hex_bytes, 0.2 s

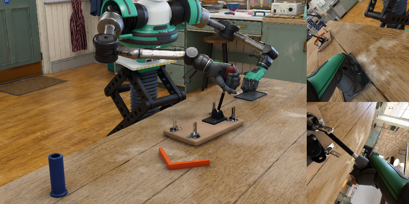R 307 443 1491, 44 46 -77, 82 13 55, 0, tips 35 63 103, 20 36 70, 5 35 70, -9 30 67, -21 29 65. L 464 591 1954, -3 100 6, 81 0 58, 4, tips 17 -33 106, 18 -61 108, 7 -43 75, -10 -40 66, -21 -39 60. Base. Camera 594, 0 31 95, 100 1 0

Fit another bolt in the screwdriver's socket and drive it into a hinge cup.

800800800800800800FFF8008008008008008008008008008008008008008008008007FE822800800800F3A800800800800800800800800800800800800800800800800800800
